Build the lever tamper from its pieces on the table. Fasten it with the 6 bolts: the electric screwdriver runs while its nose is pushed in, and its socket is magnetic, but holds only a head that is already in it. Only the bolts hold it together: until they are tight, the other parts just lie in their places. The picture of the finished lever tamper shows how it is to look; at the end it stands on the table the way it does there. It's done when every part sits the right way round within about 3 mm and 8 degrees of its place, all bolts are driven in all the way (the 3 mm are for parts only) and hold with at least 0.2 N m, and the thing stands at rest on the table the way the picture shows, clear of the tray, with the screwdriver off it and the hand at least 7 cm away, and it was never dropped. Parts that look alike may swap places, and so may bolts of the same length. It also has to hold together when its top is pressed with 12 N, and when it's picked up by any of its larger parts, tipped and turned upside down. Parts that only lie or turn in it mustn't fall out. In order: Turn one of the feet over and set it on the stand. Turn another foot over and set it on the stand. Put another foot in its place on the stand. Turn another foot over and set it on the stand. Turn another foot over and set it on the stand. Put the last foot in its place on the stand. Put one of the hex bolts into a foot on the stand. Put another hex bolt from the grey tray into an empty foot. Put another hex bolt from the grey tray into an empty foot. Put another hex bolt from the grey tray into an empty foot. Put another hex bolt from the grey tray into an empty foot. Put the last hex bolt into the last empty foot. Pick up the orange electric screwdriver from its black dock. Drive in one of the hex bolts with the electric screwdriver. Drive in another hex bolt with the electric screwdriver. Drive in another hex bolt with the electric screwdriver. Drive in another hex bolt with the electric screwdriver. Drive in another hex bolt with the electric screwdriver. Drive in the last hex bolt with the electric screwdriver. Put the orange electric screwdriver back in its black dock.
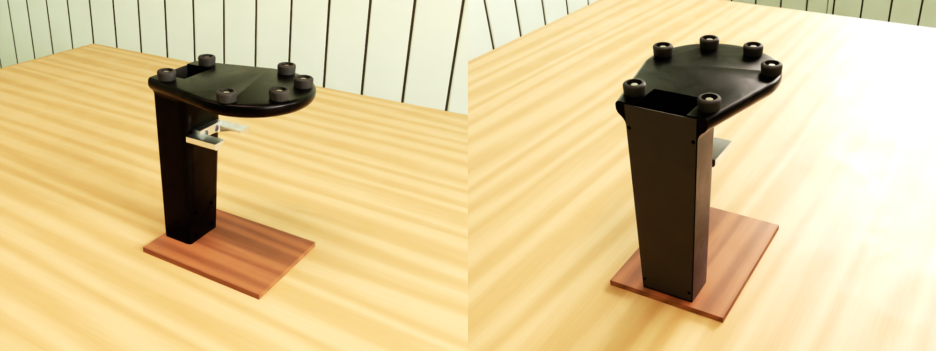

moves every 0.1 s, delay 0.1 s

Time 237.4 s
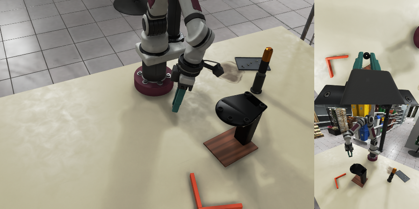C544 R521666424481598500507501600018

R549489512
R549490513
R548491513501501498500
R543492511
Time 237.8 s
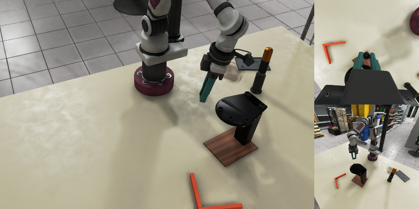C544 R542661430481598500508501600018

R537493509
R527495507
R517497504
R508499502
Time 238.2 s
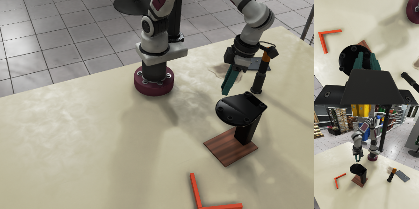C544 R555658434482598501508501600018

hold
hold
hold
hold
hold
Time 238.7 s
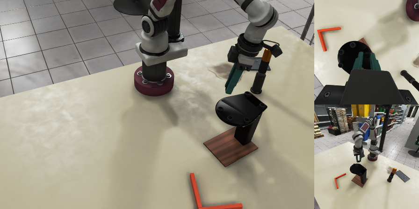C544 R557658434483598501509500600018

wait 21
R499501500
R498506500
R496511501
R494515501
R494517501
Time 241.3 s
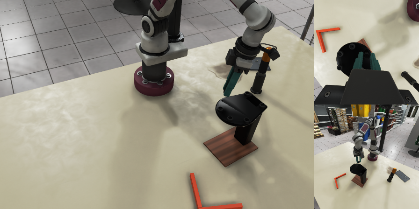C544 R555663435483598501509500600018

R497515501
R499511501
R500507500
R500503499
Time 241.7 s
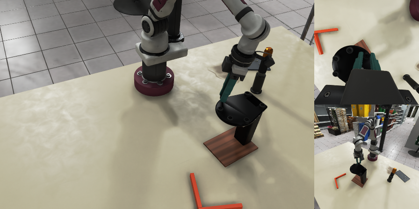C544 R554668435483598501509500600018

R500502500
R500502500
R500502500
R500502500
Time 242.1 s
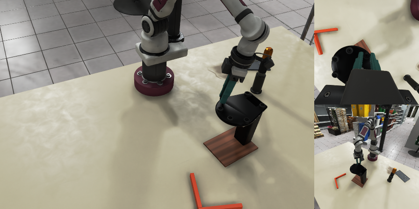C544 R554669435483598501509500600018

R500502500
R500502500500500500515
hold
R500501500500500500508
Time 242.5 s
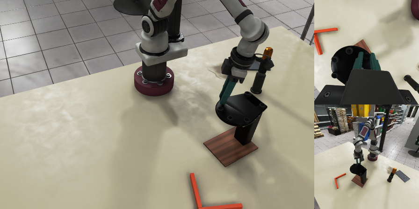C544 R554669435483598501509500600022

hold
hold
hold
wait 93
R500496501
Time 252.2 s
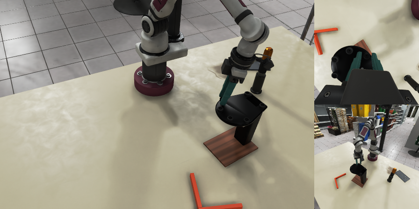C544 R554669435483598501509501600026

R500490501500500500504
R501486507
R503486518500498500503
R505487531500496499500
